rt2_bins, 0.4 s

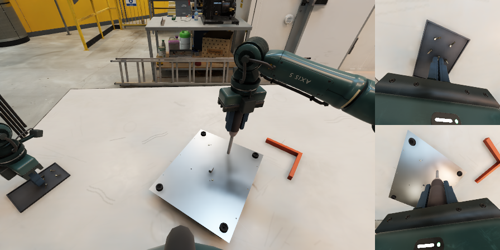R 502 -158 180, 0 0 -100, 18 -98 0, 30. L 434 464 22, 0 0 -100, -44 -90 0, 2. Base. Camera 113 -3 518, 76 -3 -65, -3 -100 0

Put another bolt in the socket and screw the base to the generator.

0 128 128 128 128 128 128 252 128 128 147 128 128 128 255 128 128 128
